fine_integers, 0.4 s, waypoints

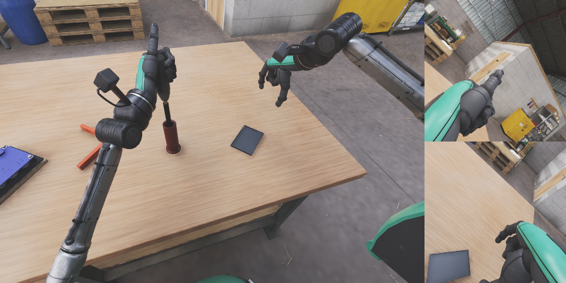R 530 -340 185, 0 0 -100, 100 9 0, 47, tips 15 4 123, 15 90 124, 7 43 74, -10 40 66, -21 39 60. L 567 -109 300, 25 -96 12, -95 -27 -17, 0, tips 67 -95 80, 22 -37 72, 5 -32 67, -11 -30 66, -29 -43 73. Base. Head -18 42. Camera 140 -26 517, 61 -23 -76, -31 -95 4
53005,-34047,18504,-21217,-23136,24,4730,1520,422,12342,1548,8969,12431,659,4335,7412,-976,4046,6615,-2128,3879,5967,56699,-10886,29977,12341,-11396,15882,0,6675,-9451,7988,2180,-3696,7156,530,-3196,6688,-1087,-3048,6577,-2865,-4268,7348,0,0,0,-3156,7319

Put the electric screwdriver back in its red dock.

52974,-34032,18529,-21257,-23071,-118,4715,1524,412,12341,1552,8965,12434,658,4327,7411,-977,4053,6562,-2122,3877,5919,56777,-10898,29076,12366,-11403,15702,21,6480,-9519,7991,2196,-3720,6785,560,-3453,6175,-1169,-3336,6195,-2870,-4268,7225,-49,-10,0,-3187,7319
